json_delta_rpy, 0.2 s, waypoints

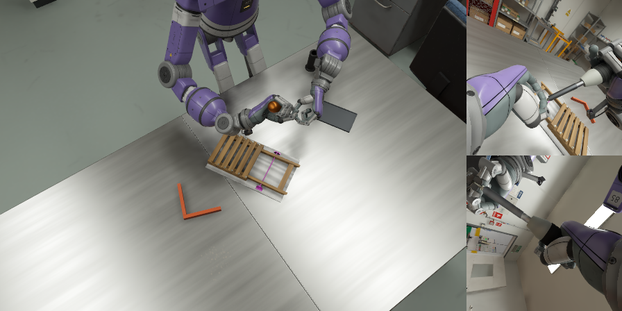R 538 -161 286, 91 35 20, -41 76 50, 0, tips 36 65 102, 20 37 70, 6 35 70, -9 32 64. L 477 -100 146, -18 -90 -41, -98 14 12, 0, tips 18 -41 105, 19 -53 107, 7 -45 63, -10 -43 56. Base. Camera 899 -590 1100, -39 22 -89, 55 84 -3

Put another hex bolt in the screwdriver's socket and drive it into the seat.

{"right": {"position": {"x": 3.3, "y": -5.7, "z": -5.4}, "rotation": {"roll": 0.0, "pitch": 4.1, "yaw": -4.7}, "thumb": {"thumb_x": -2.0, "thumb_y": 6.2, "thumb_z": -3.4}, "index": {"index_x": 1.7, "index_y": 8.0, "index_z": -15.0}, "middle": {"middle_x": -0.3, "middle_y": 10.0, "middle_z": -13.5}, "ring": {"ring_x": -1.0, "ring_y": 12.0, "ring_z": -10.0}}, "left": {"position": {"x": -0.2, "y": 0.1, "z": 0.1}, "thumb": {"thumb_x": 1.0, "thumb_y": -6.0, "thumb_z": -3.9}, "index": {"index_x": 1.2, "index_y": 4.2, "index_z": -2.4}, "middle": {"middle_x": 0.0, "middle_y": -0.1, "middle_z": 0.0}, "ring": {"ring_x": 0.0, "ring_y": -0.1, "ring_z": 0.6}}}
